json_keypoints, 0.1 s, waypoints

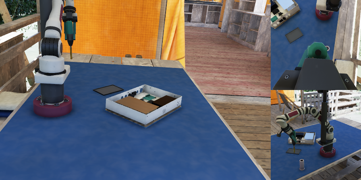R 15 378 266, 8 -46 -89, -99 -9 -5, 34. Camera 283 -1167 557, 7 93 -35, 100 -5 8
{"arm": {"points": [5.1, 433.1, 372.0, 42.0, 380.8, 266.9, -11.7, 375.9, 264.4]}}

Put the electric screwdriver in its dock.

{"arm": {"points": [-60.3, 420.4, 361.3, -37.0, 367.5, 255.6, -57.1, 365.3, 254.2]}}
